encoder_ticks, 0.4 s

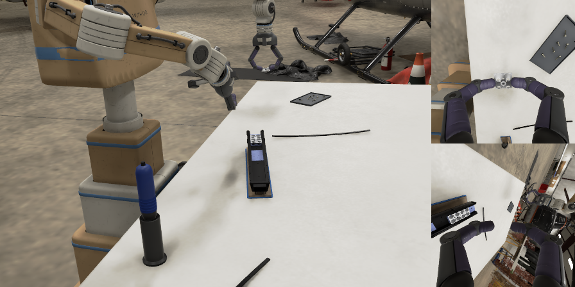R joints 85 44 -104 103 -20 22 53, 389 -55 206, -2 87 -50, -21 48 85, 26, tips 0 -22 130, 0 20 130. L joints 97 67 -105 89 -79 2 -60, 363 496 127, 1 0 -100, 99 15 2, 24, tips 0 21 130, 0 -20 130. Torso joints 508. Base. Camera 748 -1287 558, -30 88 -37, 95 30 -6
3011,2548,860,3224,1819,2302,2646,26,0,-22,130,0,20,130,3147,2814,852,3066,1147,2066,1369,24,0,21,130,0,-20,130,508,0,0,2048

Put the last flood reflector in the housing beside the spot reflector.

2744,2392,946,3003,2095,2444,2702,24,0,-21,130,0,20,130,3291,2741,718,3187,1169,2116,1531,21,0,19,129,0,-18,129,490,0,0,2048
